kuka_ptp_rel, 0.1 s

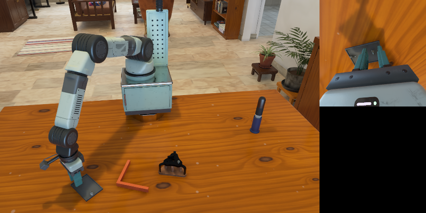R joints 31 65 2 79 -2 36 -156, 493 -313 38, 0 0 -100, -79 -61 0, 30. Camera 1198 -45 817, -83 8 -55, 10 99 -1

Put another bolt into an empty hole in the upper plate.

PTP_REL {A1 -0.01, A2 0.39, A3 0.00, A4 -0.20, A5 -0.02, A6 -0.18, A7 0.03}
GRIP(18.5)
